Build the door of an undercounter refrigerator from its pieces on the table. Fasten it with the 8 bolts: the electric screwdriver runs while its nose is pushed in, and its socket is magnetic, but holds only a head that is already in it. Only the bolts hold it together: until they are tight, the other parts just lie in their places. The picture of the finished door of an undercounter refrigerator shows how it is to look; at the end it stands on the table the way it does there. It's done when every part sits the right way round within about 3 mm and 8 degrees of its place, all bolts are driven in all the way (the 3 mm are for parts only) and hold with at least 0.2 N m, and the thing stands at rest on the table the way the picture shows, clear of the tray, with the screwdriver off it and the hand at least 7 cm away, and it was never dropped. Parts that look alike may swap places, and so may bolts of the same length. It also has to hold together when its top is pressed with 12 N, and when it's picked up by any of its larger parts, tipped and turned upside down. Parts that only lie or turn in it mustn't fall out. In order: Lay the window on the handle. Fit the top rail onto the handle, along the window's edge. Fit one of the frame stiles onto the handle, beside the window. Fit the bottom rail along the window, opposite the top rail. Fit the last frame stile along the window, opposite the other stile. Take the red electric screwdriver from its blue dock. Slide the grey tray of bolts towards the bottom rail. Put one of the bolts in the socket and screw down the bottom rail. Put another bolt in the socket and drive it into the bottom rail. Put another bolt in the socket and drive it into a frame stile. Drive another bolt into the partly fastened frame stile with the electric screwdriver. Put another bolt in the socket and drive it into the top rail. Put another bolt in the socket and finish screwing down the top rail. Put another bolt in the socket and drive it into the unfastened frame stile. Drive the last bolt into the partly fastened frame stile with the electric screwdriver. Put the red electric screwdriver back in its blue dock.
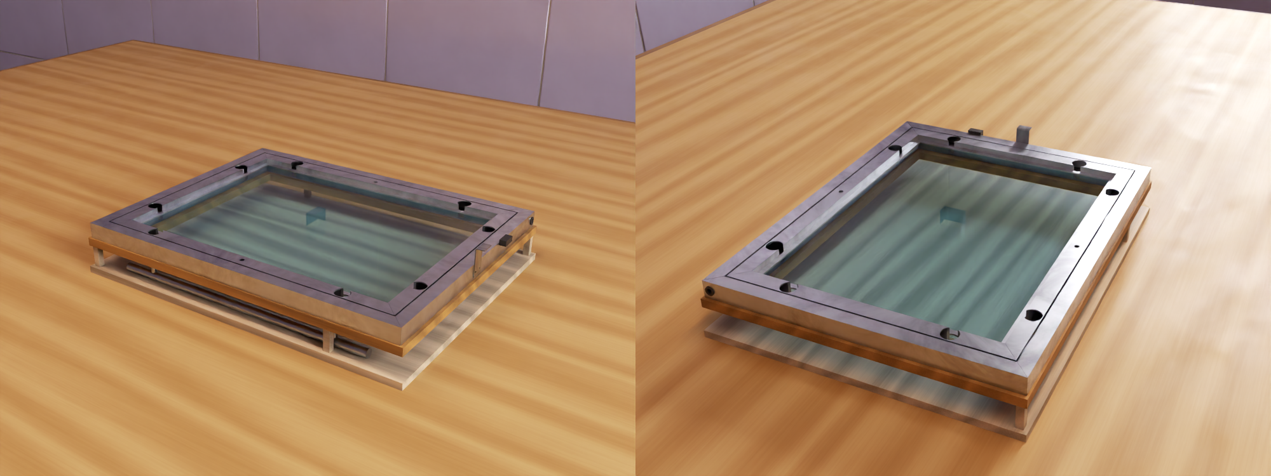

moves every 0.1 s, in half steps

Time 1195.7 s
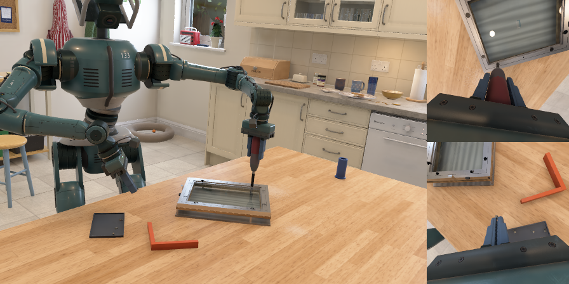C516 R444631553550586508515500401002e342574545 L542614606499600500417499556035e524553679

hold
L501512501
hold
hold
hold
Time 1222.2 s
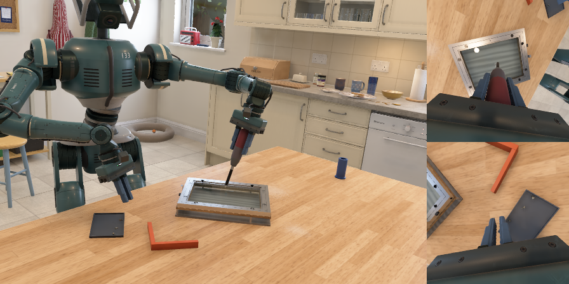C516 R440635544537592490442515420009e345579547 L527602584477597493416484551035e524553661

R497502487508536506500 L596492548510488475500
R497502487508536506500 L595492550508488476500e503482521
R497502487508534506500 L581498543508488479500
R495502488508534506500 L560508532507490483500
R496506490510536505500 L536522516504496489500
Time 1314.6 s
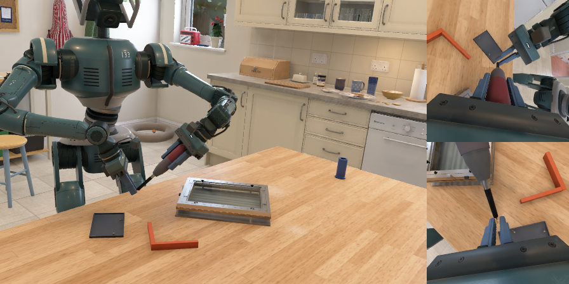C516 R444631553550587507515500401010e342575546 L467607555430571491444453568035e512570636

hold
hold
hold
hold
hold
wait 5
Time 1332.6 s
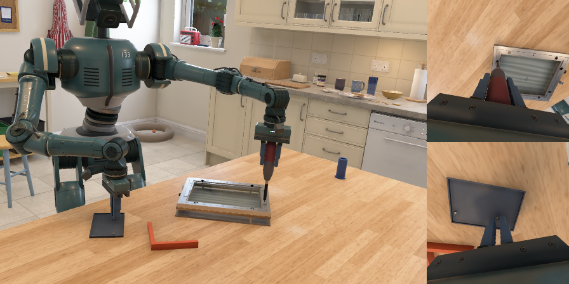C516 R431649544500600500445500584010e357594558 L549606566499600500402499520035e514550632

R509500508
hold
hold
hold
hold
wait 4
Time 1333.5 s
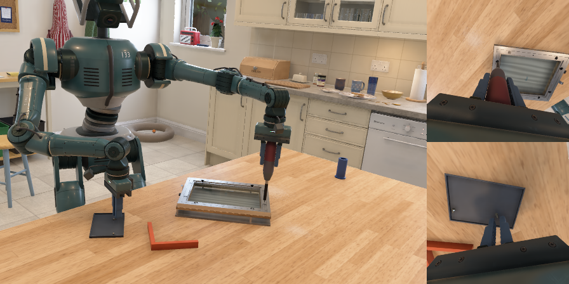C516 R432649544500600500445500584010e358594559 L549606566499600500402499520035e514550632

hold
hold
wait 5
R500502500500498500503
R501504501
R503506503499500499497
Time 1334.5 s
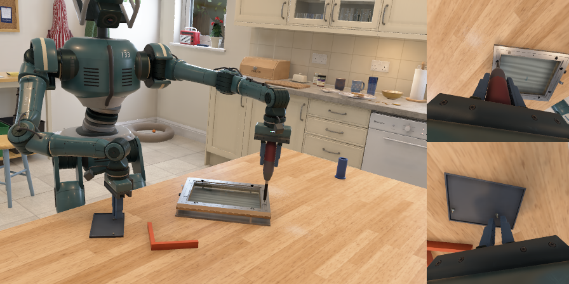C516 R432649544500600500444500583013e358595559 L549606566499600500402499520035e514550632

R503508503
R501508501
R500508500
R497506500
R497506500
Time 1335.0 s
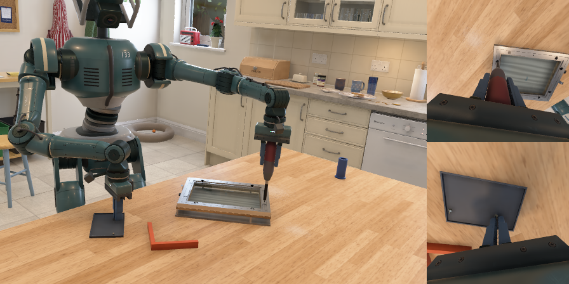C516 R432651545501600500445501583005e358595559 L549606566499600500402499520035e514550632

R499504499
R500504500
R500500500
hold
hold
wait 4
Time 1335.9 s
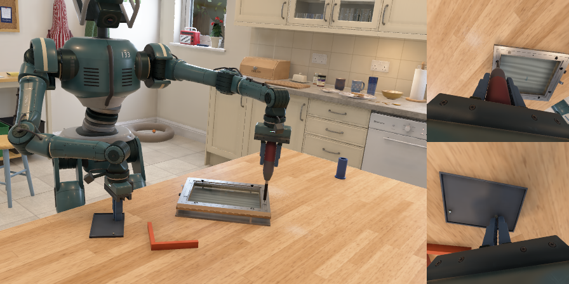C516 R432652545501600500445501583005e358595560 L549606566499600500402499520035e514550632

hold
hold
hold
hold
hold
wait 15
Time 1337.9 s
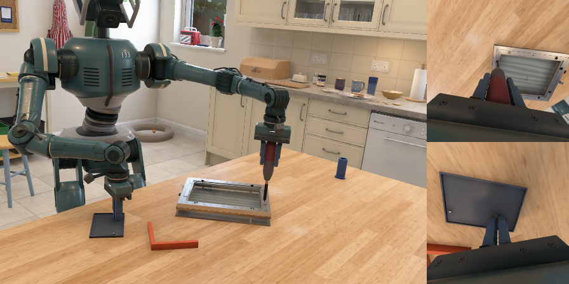C516 R432652545501600500445501583005e358595560 L549606566499600500402499520035e514550632

hold
hold
hold
hold
R500500500500500500495 L500498500
L500504497
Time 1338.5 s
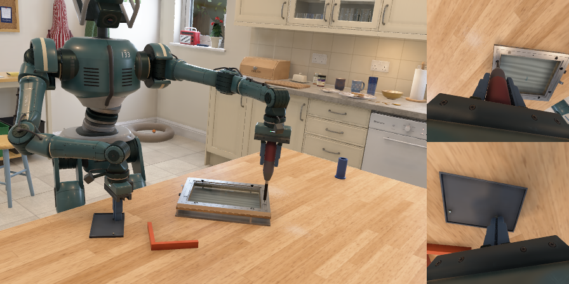C516 R432652545501600500445501583002e358595560 L549606566499600500402499520035e514550632

L499510496
L500512497
L501510499
L501506499
L500504500
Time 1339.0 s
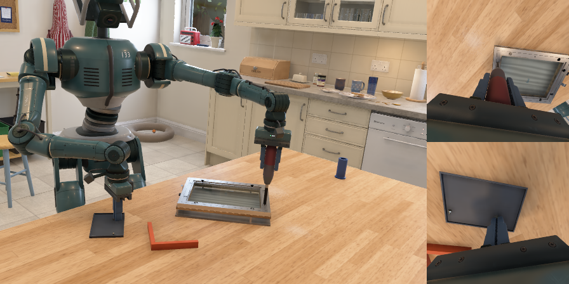C516 R432652545501600500445501583002e358595560 L549609565499600500402499520035e513552631

L499502501
L499504501
hold
L499502501
L499502501
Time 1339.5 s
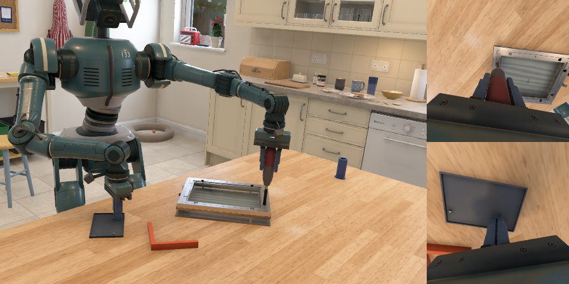C516 R432652545501600500445501583002e358595560 L549611565499600501402499520035e513552631

hold
L500500500
L500500500
L500502500
hold
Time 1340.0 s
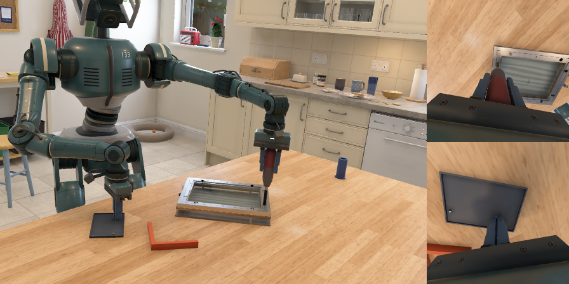C516 R432652545501600500445501583002e358595560 L549612565499600500402499520035e513553631

L500500500
hold
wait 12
R500496500 L500498500
R500488500 L500500500
R500476500500496500500 L499502499
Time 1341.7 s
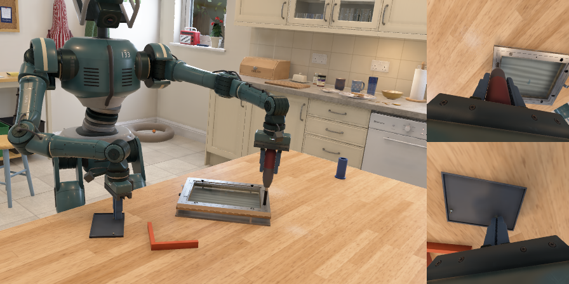C516 R432650545501600500445501583002e358595559 L549612565499600500402499520035e513553631

R500466500497488500500 L499504499
R501464499495480497500 L497506500
R504474499492470497500 L500508500
R506486500492466497500 L500512500
R507494502492464497500
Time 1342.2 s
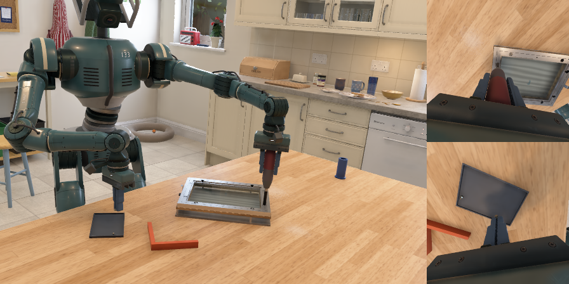C516 R433644545504600494427507568002e357592557 L549613565499600501402499519035e513554631

R507494502492464497500 L500510500
R507494502489464496500
R506494500489464496500 L500510500
R506494500492464497500
R507494502492464497500 L500510500
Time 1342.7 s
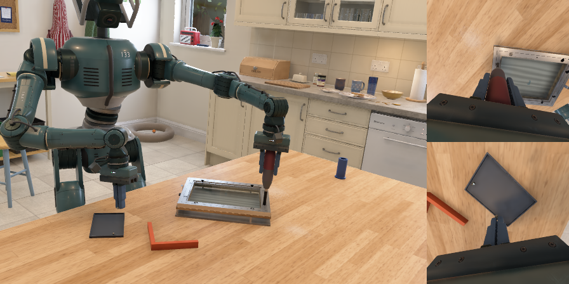C516 R434642545510599488409514539002e354590555 L549613565499600501402499519035e513554630

R508494503492464497500
R505494503492464497500
R506494500492464497500 L500510500
R506494500490464495500 L500512500
R505494503490464495500
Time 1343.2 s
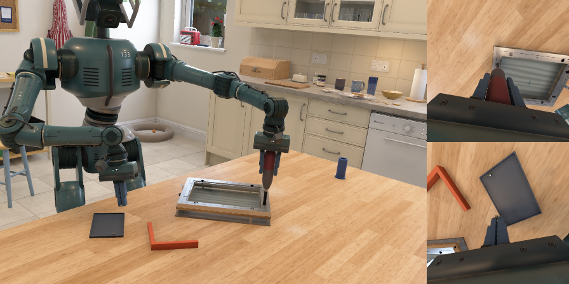C516 R436640546518597484402519506002e351588553 L549614565499600501402499519035e513554630

R505494503490464498500
R508494503490464498500
R507494502492464497500 L500512500
R505494503492464497500
R507494505492464497500
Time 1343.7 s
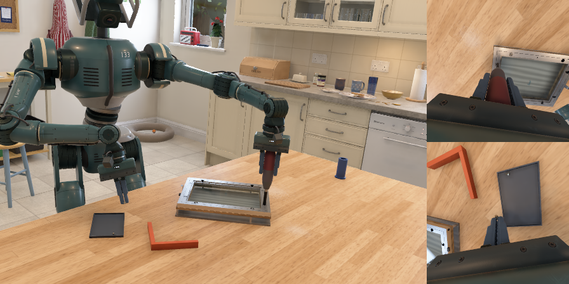C516 R437638547526595483406521472002e348586551 L549614565499600501402499519035e513554630

R507494505490464495500
R507494502490464495500
R507494502492464497500 L500512500
R507494505492464497500
R507494505492464497500
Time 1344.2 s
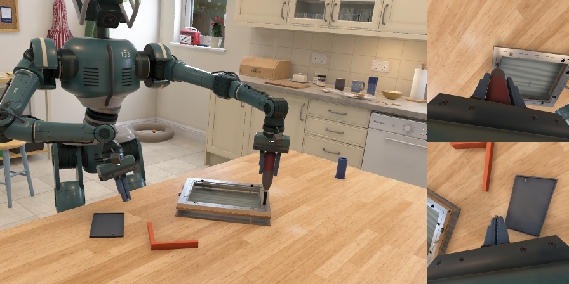C516 R439637548535592485422520441002e345583550 L549614565499600501402499519035e513554630

R507494505492464497500
R507494505492464497500
R507494505489464496500 L500512500
R505494503489464496500
R505494506492464497500 L500512500
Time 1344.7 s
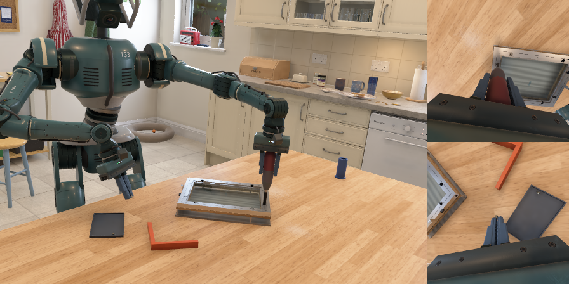C516 R441635549542590490446516417002e343581549 L549614565499600501402499519035e513554630

R505494506492464497500e495482491
R507494505492464497500 L500512500
R507494505492464497500
R507494505492464497500 L500514500
R507492505490464495500
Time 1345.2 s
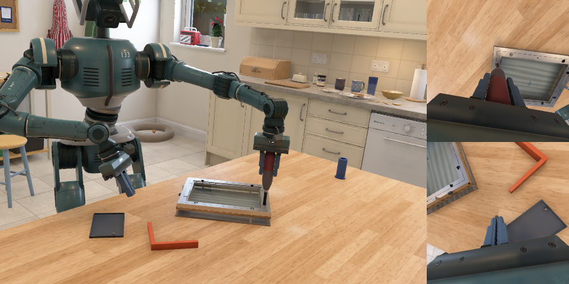C516 R442633551547588497477509403002e342577547 L549614565499600501402499519035e513554630

R505494506492464497500
R505496506492464497500
R505494503492464497500
R505496503492468497500
R504496504493474498500
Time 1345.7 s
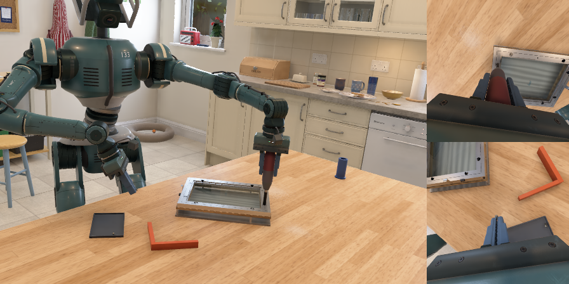C516 R443632552550587506508502400002e341574546 L549614565499600501402499519035e513554630

R503498503494482500500
R503500500497488500500
hold
hold
hold
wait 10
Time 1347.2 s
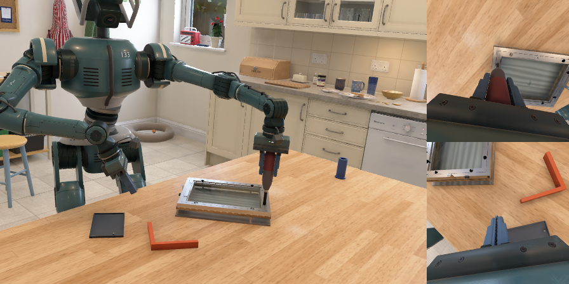C516 R443631553549587508515500401002e342574545 L549614565499600501402499519035e512554630

L500504500
L500494500
L497472500
L494450500
R499498501499500499500 L475434496497504508500
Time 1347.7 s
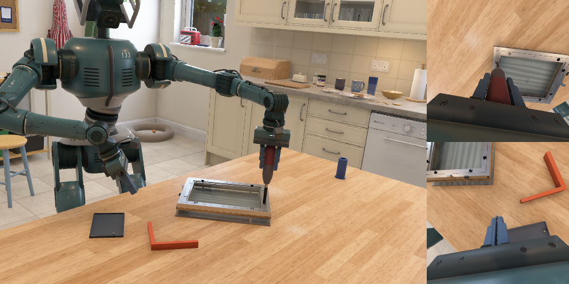C516 R444631552549587508515500401002e342574545 L548607565499600500402499520035e514552632

R499498501 L450446491493508517500
L426466488490514522500
L407482486489516526500e513504526
L397490487488518529500
L395494487487518530500
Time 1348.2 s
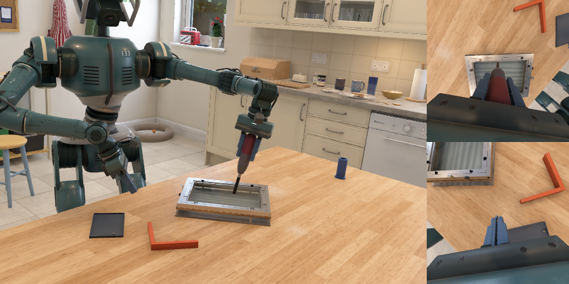C516 R443631553550586507515499401002e342573546 L526601562477597493408480534035e517552637

L394496489488518532500
L394492489488520532500
L393492488487520530500e501520507
L393494488487518530500
L396494488487518530500
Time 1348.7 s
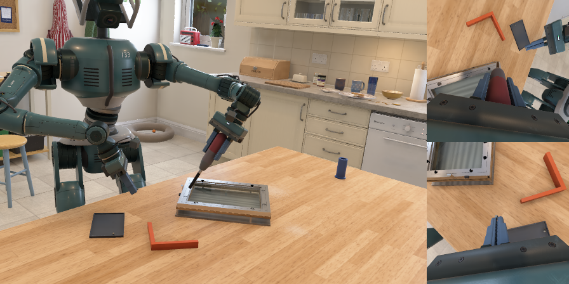C516 R444631553550586507515499401002e342574545 L498599559450586489423462552035e517558640

L395494487488518532500
L399496485488518529500
L405498486489516526500
L424504490490512519500e488522489
L445516492495506512500
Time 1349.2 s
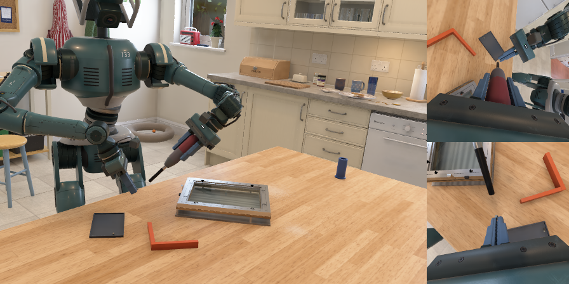C516 R444631553550586507515499401002e342574545 L474600556431571490441452565035e514566637

L465520494
L476520497
L489510499500502500500
hold
L500498500
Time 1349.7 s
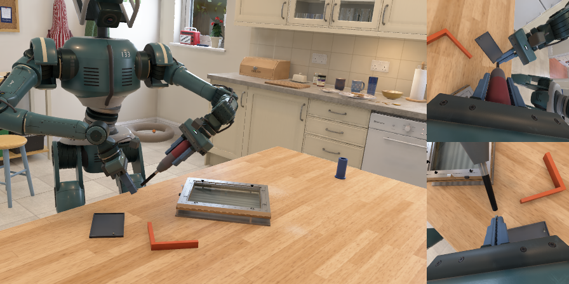C516 R444631553550586507515499401002e342574545 L470603555430570490442451566035e512569636

hold
L500498500
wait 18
L497502500
L494506500
L493510501
L493510501
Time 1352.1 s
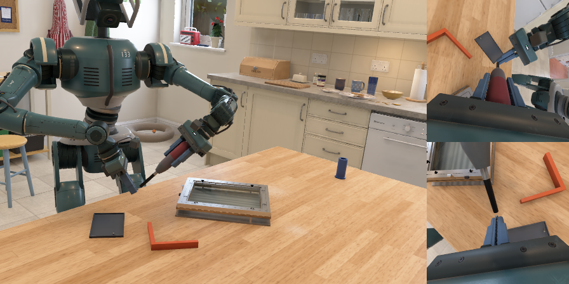C516 R444631553550586507515499401002e342574545 L469605555430570490442452566035e512569636

R500498500 L493506501
L494502500
L497502500
L497502500
hold
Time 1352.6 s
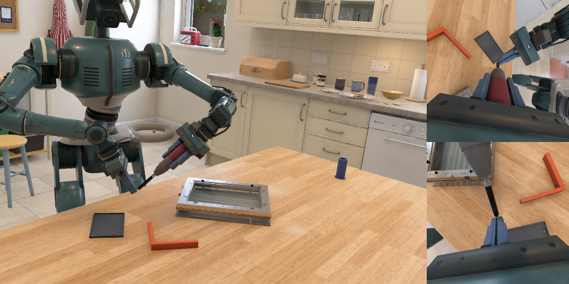C516 R444631553550586507515499401002e342574545 L468607555430571490442452566035e511570636

L497498500
hold
L497500500
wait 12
L497498500
hold
L496498498501498501500
L496500498504494502500
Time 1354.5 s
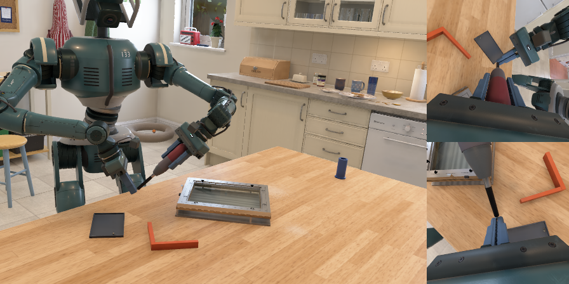C516 R443631553549587507515499401002e342574545 L467606555430571490442451565035e511570636

L497500500508490503500
L497502500514484504500
L497502500520480504500
L497500500524476503500
L497500500525474504500
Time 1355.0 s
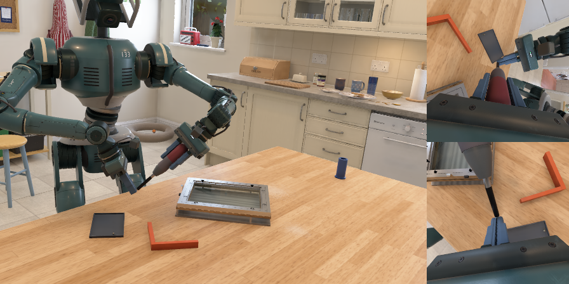C516 R443631552549587507515499401002e342574545 L467607555430571490433441545035e512570636

L497500500527472506500
L497502500528472505500e504490499
L497500500528474505500
L497500500527474506500
L499500501525472504500
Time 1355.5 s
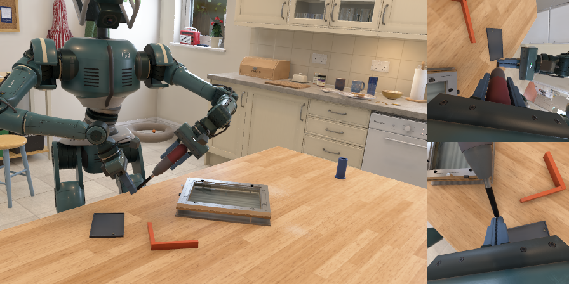C516 R443631553549587507515499401002e342574545 L467607555430570490429431513035e512568636

L499502501527472503500
L499500501528474505500
L499500501528474505500
L497500500525472504500
L499500499525472504500
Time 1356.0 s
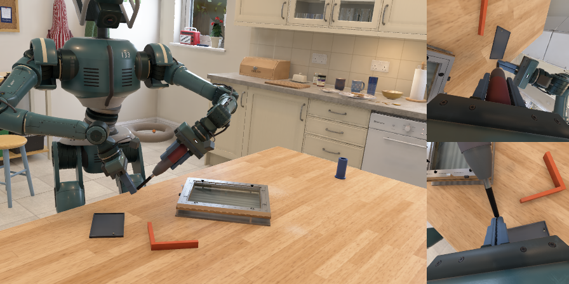C516 R443631553549587507515499401002e342574545 L467607555430571489432430479035e513567636

L500502500528474505500
L499502501525474504500
L499502501522476504500
L499500501520480504500
L499500499515486502500
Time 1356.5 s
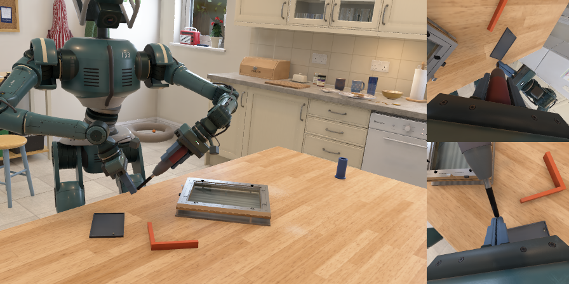C516 R443631553549587507515499401002e342574545 L468607555430571489441435452035e513567636

L497500500508492501500
hold
hold
hold
hold
hold
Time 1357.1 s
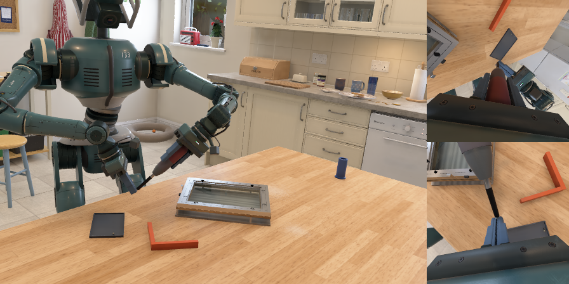C516 R443631553549587507515499401002e342574545 L467607555430571489442436449035e513566636

hold
hold
hold
hold
hold
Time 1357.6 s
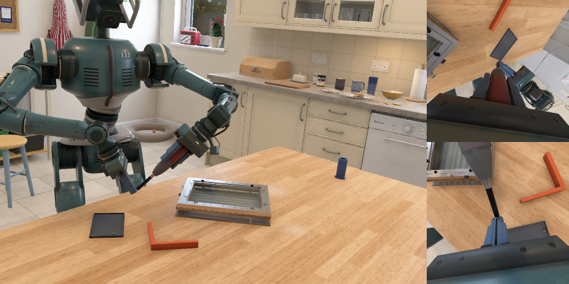C516 R443631553549587507515499401002e342574545 L467607555430571489442436449035e513566636

hold
hold
hold
hold
hold
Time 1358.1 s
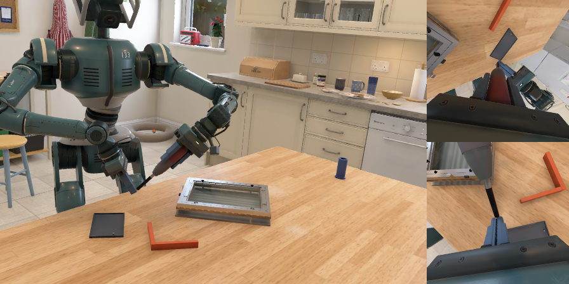C516 R443631553549587507515499401002e342574545 L467607555430571489442436449035e513566636

hold
L499500499499502501500
L497500500494506500500
L497500500489512499500
L499500501483516499500
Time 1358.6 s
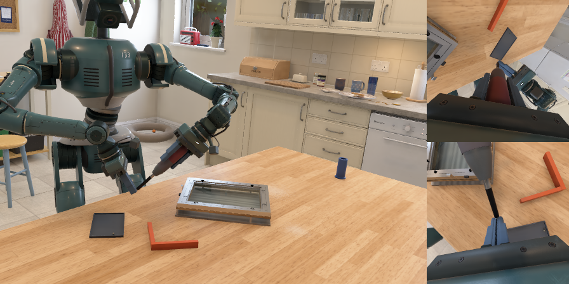C516 R443631552549587507515499401002e342574545 L467607555430571490440434454035e513567636

L499500501479522497500e501498501
L499500501475526496500
L499500499472526495500
L499500499473526497500
L499498499473526497500
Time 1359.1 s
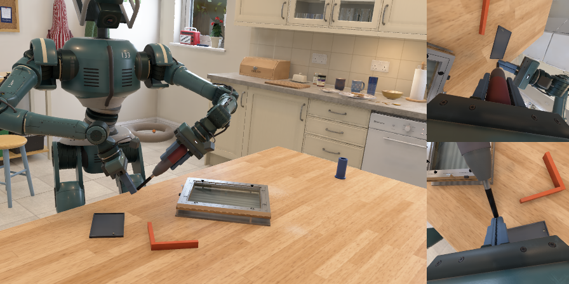C516 R443631552549587507515499401002e342574545 L467607555430571490431430483035e513567636

L497498500472528498500
L497498500472528498500
L497498500472526498500
L499498499473526497500
L499498499472528498500
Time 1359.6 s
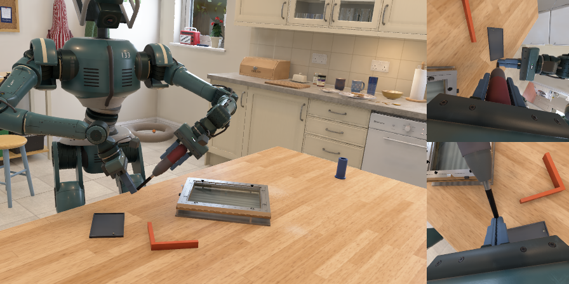C516 R443631552550586507515499401002e342574545 L467607555430571490429432518035e512569636

L499498499472528498500
L500498500473526497500
L497498500473526497500
L497498500472526498500
L499498499473524497500e500498500
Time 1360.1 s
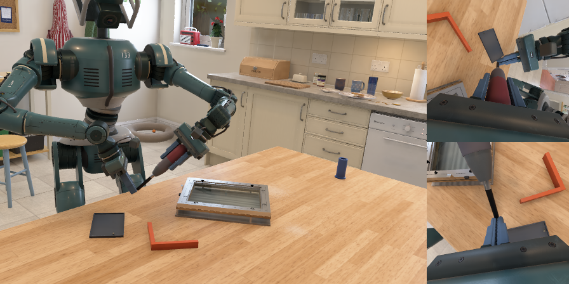C516 R443631552550586507515499401002e342574545 L467607555430571490435442550035e512570636

L499498499476522497500
L499498499483516499500
L500498500489510499500
R501502501
R500500500 L499498499497502500500
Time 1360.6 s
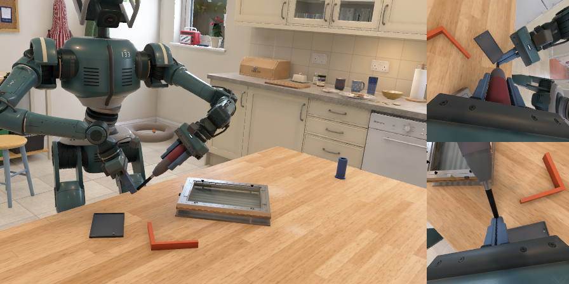C516 R444631552550586507515499401002e342574545 L467607555430571490442451565035e511570636

L499498499499500501500
hold
hold
hold
hold
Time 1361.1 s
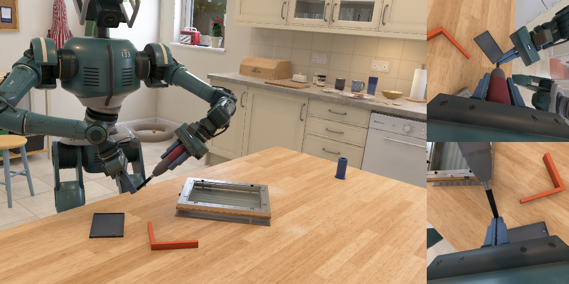C516 R444631552550586507515499401002e342574545 L467607555430571490442451565035e511570636

hold
hold
hold
hold
hold
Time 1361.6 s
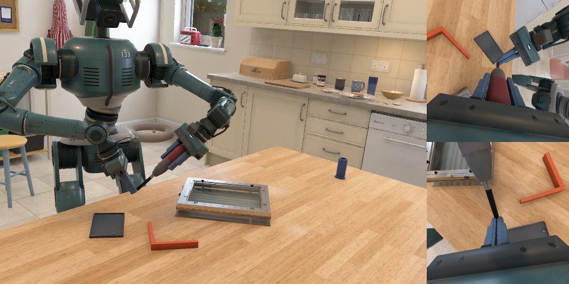C516 R443631552550586507515499401002e342574545 L467607555430571490442451565035e511570636

hold
hold
hold
hold
hold
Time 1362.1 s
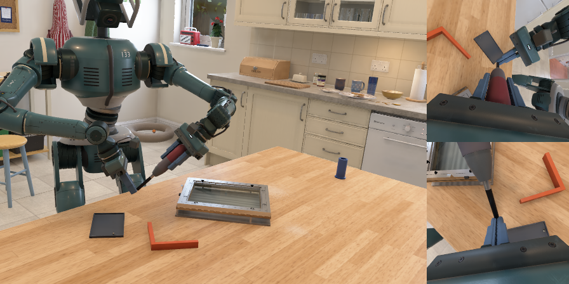C516 R443631552550586507515499401002e342574545 L467607555430571490442451565035e511570636

hold
hold
hold
hold
hold
